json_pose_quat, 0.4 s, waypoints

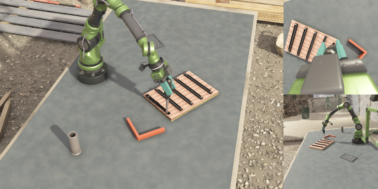R 470 -191 165, 47 -2 -88, -5 -100 -1, 34. Camera 716 -1380 1203, -23 71 -66, 96 29 -2
{"arm": {"position": [0.470, -0.191, 0.165], "rotation": [0.003, 0.969, -0.027, 0.245], "gripper": 0.034}}

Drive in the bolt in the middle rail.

{"arm": {"position": [0.470, -0.190, 0.171], "rotation": [0.000, 0.969, -0.017, 0.245], "gripper": 0.000}}
